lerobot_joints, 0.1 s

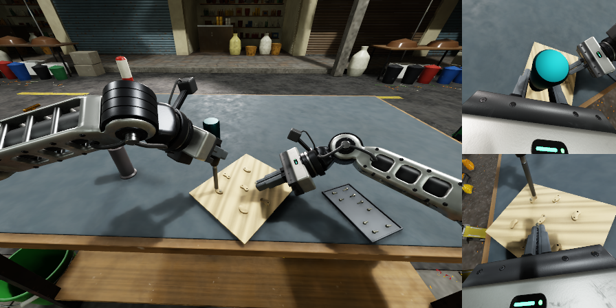R joints 59 47 -66 99 -68 56 -55, 449 -60 34, -1 82 -58, 100 1 -1, 2. L joints 80 44 -71 128 -121 73 -132, 452 57 139, 58 -41 -70, -57 -82 0, 35. Torso joints 251. Base. Camera 126 4 378, 80 4 -61, 5 -100 0
{"right_j1.pos": 59.4, "right_j2.pos": 46.9, "right_j3.pos": -65.8, "right_j4.pos": 99.1, "right_j5.pos": -67.6, "right_j6.pos": 56.3, "right_j7.pos": -55.0, "right_grip.pos": 2, "left_j1.pos": 80.3, "left_j2.pos": 44.1, "left_j3.pos": -70.5, "left_j4.pos": 127.6, "left_j5.pos": -121.0, "left_j6.pos": 72.9, "left_j7.pos": -131.6, "left_grip.pos": 32, "t1.pos": 251.4, "forward.pos": 0.0, "left.pos": 0.0, "turn_left.pos": 0.0}

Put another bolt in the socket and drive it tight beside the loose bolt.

{"right_j1.pos": 58.4, "right_j2.pos": 46.3, "right_j3.pos": -66.3, "right_j4.pos": 98.6, "right_j5.pos": -68.4, "right_j6.pos": 55.4, "right_j7.pos": -55.6, "right_grip.pos": 3, "left_j1.pos": 79.8, "left_j2.pos": 44.1, "left_j3.pos": -70.9, "left_j4.pos": 127.2, "left_j5.pos": -121.3, "left_j6.pos": 72.5, "left_j7.pos": -131.8, "left_grip.pos": 0, "t1.pos": 251.2, "forward.pos": -0.1, "left.pos": 0.0, "turn_left.pos": 0.0}
